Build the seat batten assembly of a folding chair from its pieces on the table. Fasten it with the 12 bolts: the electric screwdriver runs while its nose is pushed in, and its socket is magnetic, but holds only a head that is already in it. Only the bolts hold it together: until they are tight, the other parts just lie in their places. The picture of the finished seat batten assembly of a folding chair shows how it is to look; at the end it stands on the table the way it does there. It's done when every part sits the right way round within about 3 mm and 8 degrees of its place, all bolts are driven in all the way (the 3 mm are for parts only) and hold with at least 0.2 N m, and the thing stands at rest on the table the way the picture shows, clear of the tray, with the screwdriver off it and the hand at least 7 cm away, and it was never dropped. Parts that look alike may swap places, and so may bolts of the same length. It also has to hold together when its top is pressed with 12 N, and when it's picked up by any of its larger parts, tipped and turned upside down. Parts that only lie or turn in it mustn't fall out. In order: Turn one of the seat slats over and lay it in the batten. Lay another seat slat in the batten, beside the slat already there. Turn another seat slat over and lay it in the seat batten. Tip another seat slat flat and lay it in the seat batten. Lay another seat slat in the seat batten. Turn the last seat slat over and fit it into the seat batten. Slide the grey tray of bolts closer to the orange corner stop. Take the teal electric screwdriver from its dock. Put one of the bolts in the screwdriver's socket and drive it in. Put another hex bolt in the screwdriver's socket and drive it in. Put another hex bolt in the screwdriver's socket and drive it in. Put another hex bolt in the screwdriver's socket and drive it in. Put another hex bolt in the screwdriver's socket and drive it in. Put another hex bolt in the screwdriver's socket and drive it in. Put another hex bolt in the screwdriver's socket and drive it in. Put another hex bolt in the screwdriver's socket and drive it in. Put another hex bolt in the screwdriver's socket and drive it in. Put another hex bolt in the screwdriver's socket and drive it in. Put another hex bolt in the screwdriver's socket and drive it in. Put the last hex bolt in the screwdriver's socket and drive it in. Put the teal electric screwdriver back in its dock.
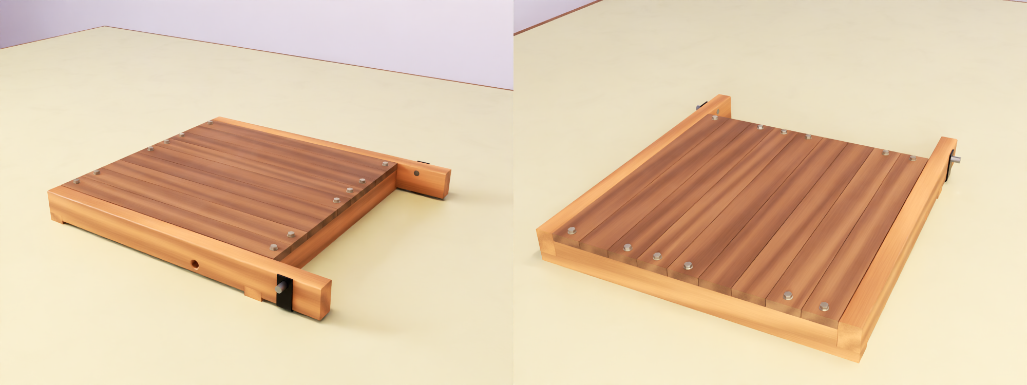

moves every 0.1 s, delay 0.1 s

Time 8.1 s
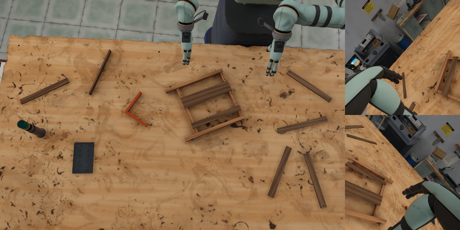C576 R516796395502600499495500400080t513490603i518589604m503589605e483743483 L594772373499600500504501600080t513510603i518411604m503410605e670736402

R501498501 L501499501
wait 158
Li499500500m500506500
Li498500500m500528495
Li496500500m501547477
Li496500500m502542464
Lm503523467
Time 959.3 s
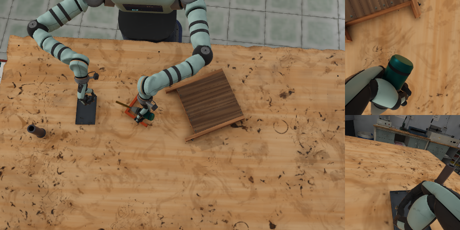C576 R409848356549585478444511418000t515532590i516543591m505537558e346818434 L463831328443543430465410473000t512459600i519460602m504470597e535805397

R516490501494490488500
R514491501495491490500
R510493501497494492500
R507495501498496495500
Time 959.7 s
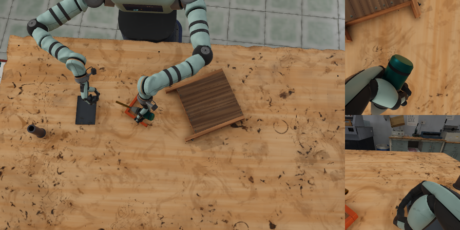C576 R415845356564575480457512410000t514532590i516543591m505537558e344821437 L463831328443543430465410473000t512459600i519460602m504470597e535805397

R504496501
R502497501499500499500
hold
Lt506489496
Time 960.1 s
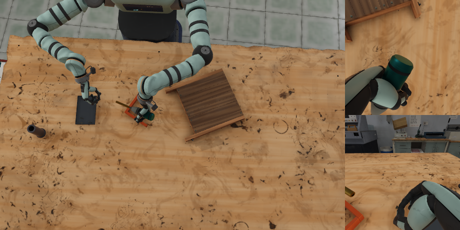C576 R416844356566573480459512410000t514532590i516543591m505537558e344821437 L463831328443543430465410473000t512459601i519460602m504470597e535805397

hold
hold
Lt506489495
hold
hold
hold
hold
hold
hold
hold
hold
Lm499504497
hold
hold
hold
hold
hold
hold
hold
hold
Li496512493
Lm500503498
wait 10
Rt501502499
hold
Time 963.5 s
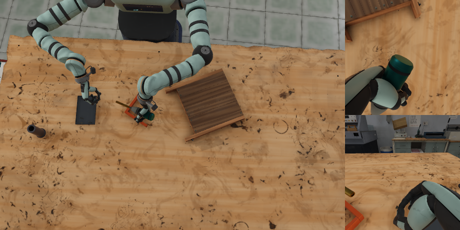C576 R416844356566573480459512410000t515532590i516543591m505537558e344821437 L463831328443543430465410473000t512459600i519461602m504470597e535805397

hold
hold
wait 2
R502498501
R505497501497501501500 Li496513493
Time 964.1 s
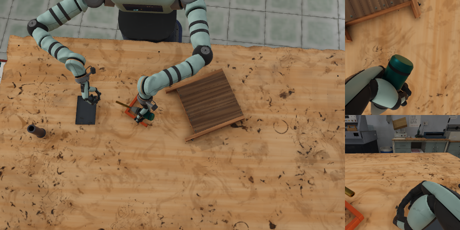C576 R416844356566573480459512410000t515532590i516543591m505537558e344821437 L463831328443543430465410473000t512459600i519461602m504470597e535805397

R509496500494502503500
R515495500491504505500
R519494500488506505500
R520494500487506506500
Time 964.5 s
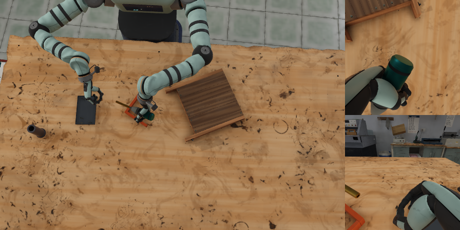C576 R421843355560573469454500411000t515532590i516543591m505537558e347825433 L463831328444543430465410473000t512459600i519460602m504470597e535805397

R521494500487506506500e517513483
R520493500486506505500
R517493500488506505500
R513496501491504504500 Li496513492
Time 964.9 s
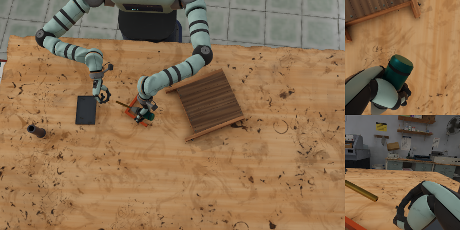C576 R429841354550570450447479418000t515533590i516543591m505537558e355830426 L463831328443543430465410473000t512459600i519460602m504470597e535805397

R509497501494502502500t500501500
hold
hold
hold
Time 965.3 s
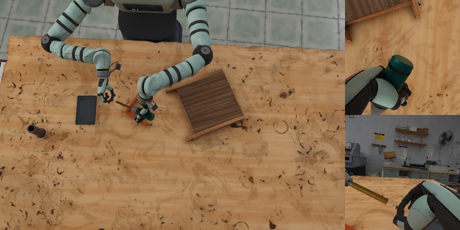C576 R431841353547568443446471421000t515533590i516543591m505537558e357832424 L463831328443543430465410473000t512459600i519461601m504470597e535805397

Lt507489495
hold
hold
hold
hold
